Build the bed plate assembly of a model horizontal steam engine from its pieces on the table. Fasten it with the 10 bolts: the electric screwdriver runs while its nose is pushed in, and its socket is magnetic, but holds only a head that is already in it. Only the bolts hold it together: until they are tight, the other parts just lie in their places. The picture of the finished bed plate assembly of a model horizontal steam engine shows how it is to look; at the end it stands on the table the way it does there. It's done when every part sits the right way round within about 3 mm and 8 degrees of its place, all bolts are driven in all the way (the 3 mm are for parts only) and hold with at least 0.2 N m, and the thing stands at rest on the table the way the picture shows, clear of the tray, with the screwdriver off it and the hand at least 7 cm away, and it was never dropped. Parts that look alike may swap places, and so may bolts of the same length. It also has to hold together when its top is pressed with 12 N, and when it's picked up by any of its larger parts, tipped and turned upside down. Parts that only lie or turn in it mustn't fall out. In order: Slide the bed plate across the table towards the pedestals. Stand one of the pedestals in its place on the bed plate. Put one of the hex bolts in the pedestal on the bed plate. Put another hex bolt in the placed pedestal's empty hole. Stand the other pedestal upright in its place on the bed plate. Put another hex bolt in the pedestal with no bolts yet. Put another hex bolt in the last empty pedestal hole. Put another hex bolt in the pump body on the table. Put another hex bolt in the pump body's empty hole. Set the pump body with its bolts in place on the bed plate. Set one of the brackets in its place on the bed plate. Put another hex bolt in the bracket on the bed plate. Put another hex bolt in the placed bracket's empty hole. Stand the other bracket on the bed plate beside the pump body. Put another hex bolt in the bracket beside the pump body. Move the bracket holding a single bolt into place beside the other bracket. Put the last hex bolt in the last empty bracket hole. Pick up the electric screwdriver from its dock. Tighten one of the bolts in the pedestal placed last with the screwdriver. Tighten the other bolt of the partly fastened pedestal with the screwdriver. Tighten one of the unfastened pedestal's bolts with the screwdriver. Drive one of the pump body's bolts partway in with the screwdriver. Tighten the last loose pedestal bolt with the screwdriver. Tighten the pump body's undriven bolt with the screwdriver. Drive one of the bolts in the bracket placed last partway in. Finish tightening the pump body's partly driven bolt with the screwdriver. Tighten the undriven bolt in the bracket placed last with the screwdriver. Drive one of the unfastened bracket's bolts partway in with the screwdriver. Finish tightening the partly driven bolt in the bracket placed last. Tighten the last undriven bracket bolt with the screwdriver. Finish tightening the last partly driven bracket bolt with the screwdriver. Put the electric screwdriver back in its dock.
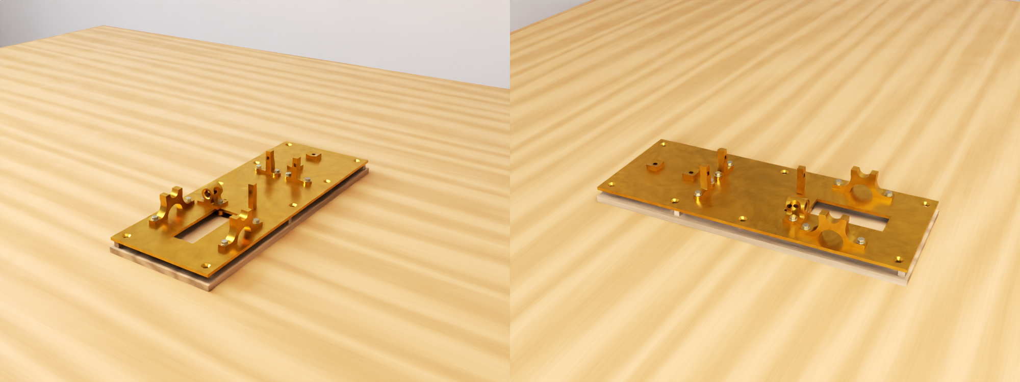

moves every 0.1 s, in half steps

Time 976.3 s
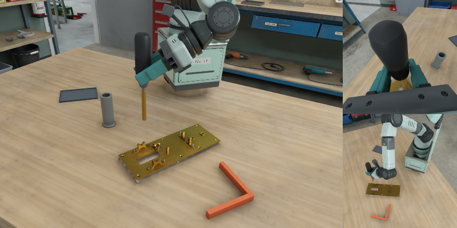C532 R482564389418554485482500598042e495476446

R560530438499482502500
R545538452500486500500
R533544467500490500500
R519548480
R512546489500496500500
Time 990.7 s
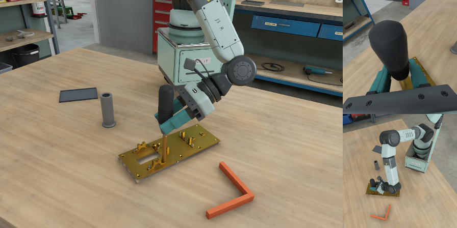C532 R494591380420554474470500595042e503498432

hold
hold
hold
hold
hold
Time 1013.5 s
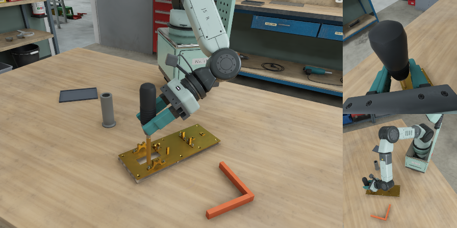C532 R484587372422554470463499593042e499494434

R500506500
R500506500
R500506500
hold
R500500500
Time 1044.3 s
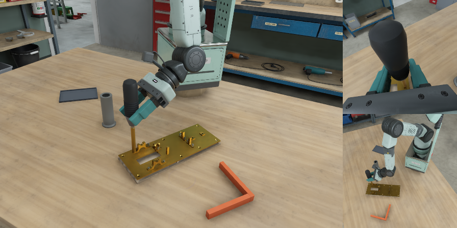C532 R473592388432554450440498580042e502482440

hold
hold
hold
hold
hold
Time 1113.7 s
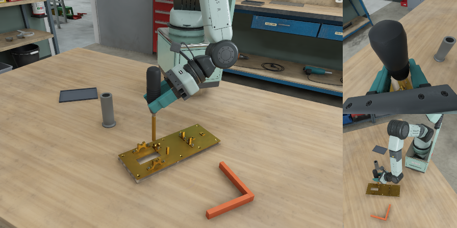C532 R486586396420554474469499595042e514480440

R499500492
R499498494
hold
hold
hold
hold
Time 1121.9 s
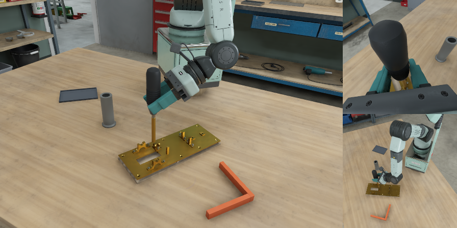C532 R486586395420554474469499595042e518480440

R502498510
R504498511
R502500510
R503504505
R502510501
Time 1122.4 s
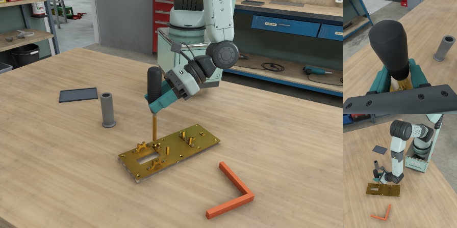C532 R487587397420554474469499595042e518480440

R500510500
R500508500
R500506500
hold
R502500501
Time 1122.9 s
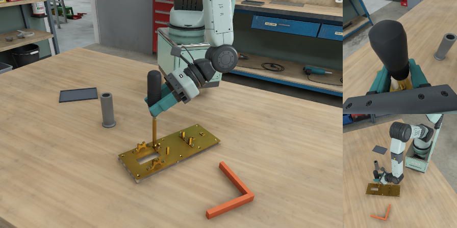C532 R487589397420554474469499595042e518482439

R503500500
hold
hold
R502500501
R500502500
hold
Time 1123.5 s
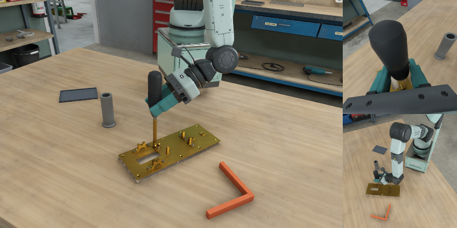C532 R487589397420554474468499595042e519482439

hold
R500500497
R501500496
hold
hold
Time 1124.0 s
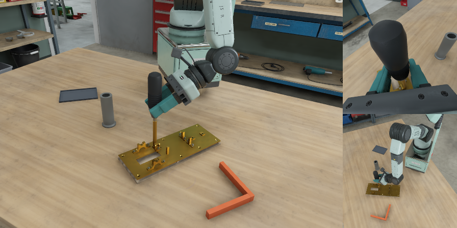C532 R487590397420554474469499595042e519483438

hold
R499498502
R497498503
hold
hold
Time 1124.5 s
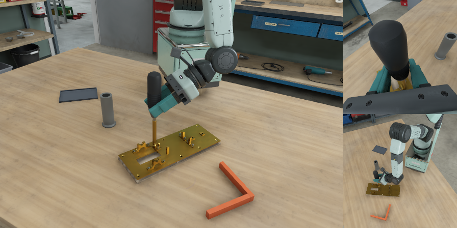C532 R487590397420554474468499595042e519482439

hold
Re514500502
hold
R502500501
R502502501
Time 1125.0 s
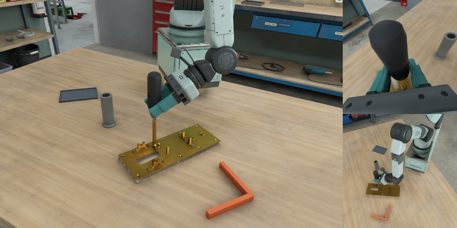C532 R487590397420554474469499595042e520482439

R502504501
R500506500
R500508500
R500508500
R502508501
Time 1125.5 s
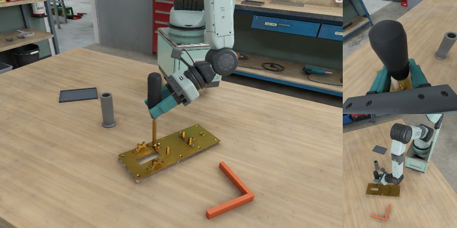C532 R487590397419553474469499595042e520483438

R502508501
hold
hold
hold
hold
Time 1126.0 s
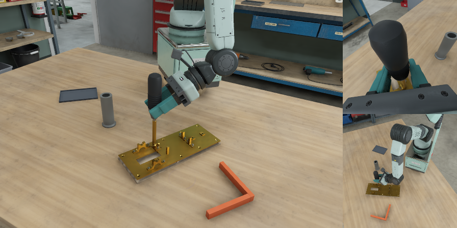C532 R487591397419553474469499595042e521483438

hold
hold
hold
hold
hold
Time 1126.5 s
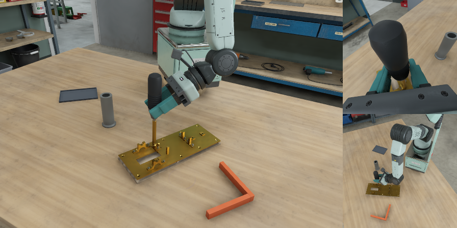C532 R487591397419553474469499595042e521483438

hold
hold
R502504501
R502500501
hold
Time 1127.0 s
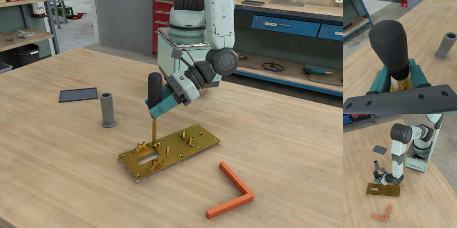C532 R487590397419553474469499595042e521483438

R500504500
hold
hold
hold
R502506501
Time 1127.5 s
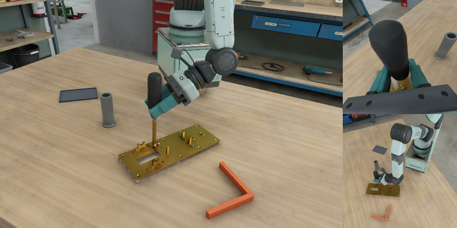C532 R487590397419553474469499595042e521483438

R502508501
hold
hold
hold
hold
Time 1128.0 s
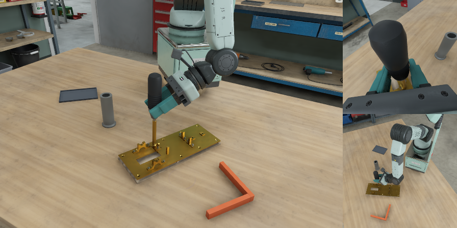C532 R487591397419553474469499595042e521483438

hold
hold
hold
hold
hold
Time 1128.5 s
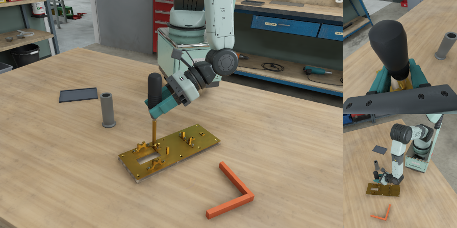C532 R487590397419553474469499595042e521483438

hold
hold
hold
R502504501
R502500501
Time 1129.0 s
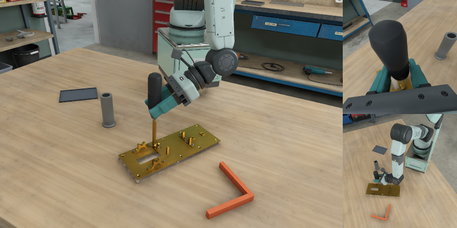C532 R487590397419553474469499595042e521483438

hold
hold
R500504500
hold
Re510500501
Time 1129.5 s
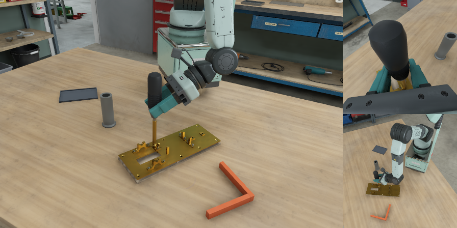C532 R487590397420554474469499595042e520483438

hold
R500506500
R500510500
hold
hold
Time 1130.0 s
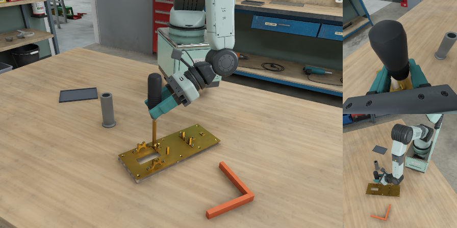C532 R487591397419553474469499595042e522483438

hold
hold
hold
hold
hold
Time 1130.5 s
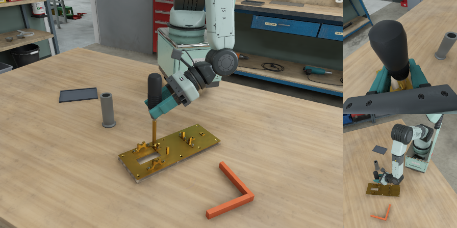C532 R487591397419553474469499595042e522483438

hold
hold
hold
hold
hold
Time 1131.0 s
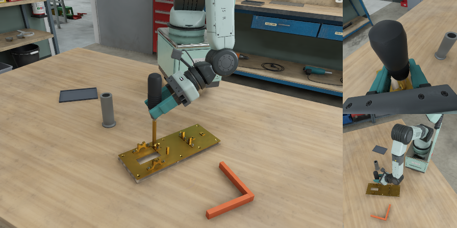C532 R487591397419553474469499595042e522483438

R502502501
R502500501
hold
hold
hold
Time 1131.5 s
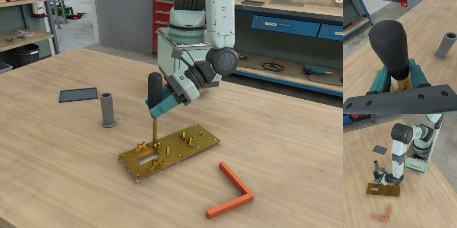C532 R487590397420553474469498595042e522483438

hold
R499502502
R500500500
R500496500
R500492500
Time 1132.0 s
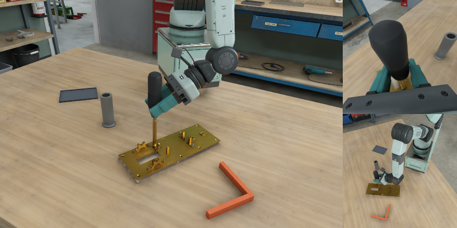C532 R487590397420554474468499595042e522482439

R500490500
R500492500
hold
hold
hold
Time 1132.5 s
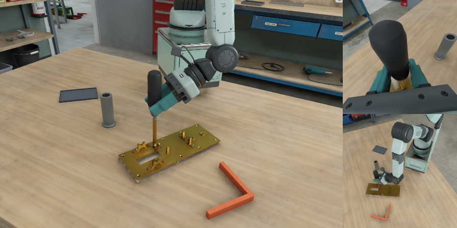C532 R487589397420554474468499595042e522481439

hold
hold
hold
hold
hold
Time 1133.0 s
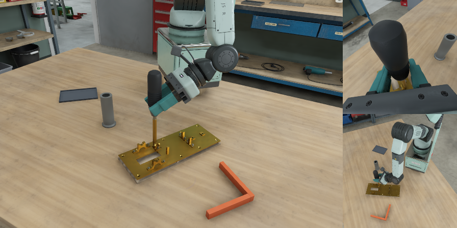C532 R487589397420554474469499595042e522481439

hold
hold
hold
hold
hold
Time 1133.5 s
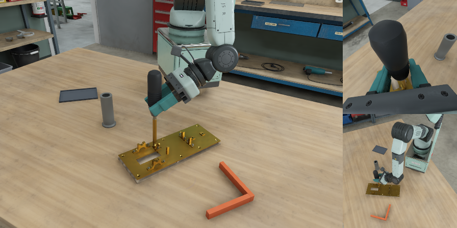C532 R487589397420554474469499595042e522481439

hold
hold
hold
hold
hold
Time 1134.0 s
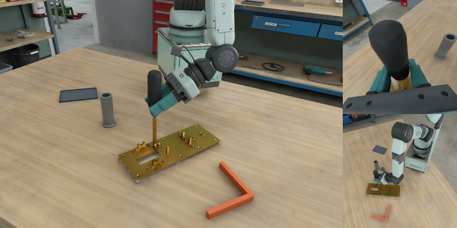C532 R487589397420554474469499595042e522481439

hold
hold
hold
hold
hold
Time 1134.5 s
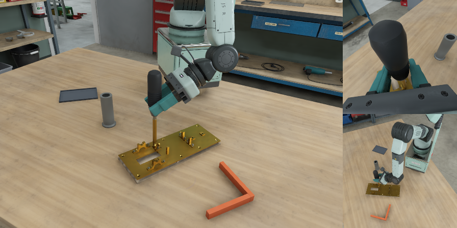C532 R487589397420554474469499595042e522481439

hold
hold
hold
hold
hold
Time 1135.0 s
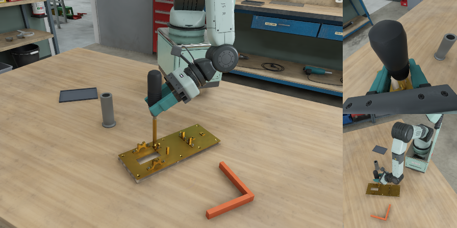C532 R487589397420554474469499595042e522481439

hold
hold
hold
hold
hold
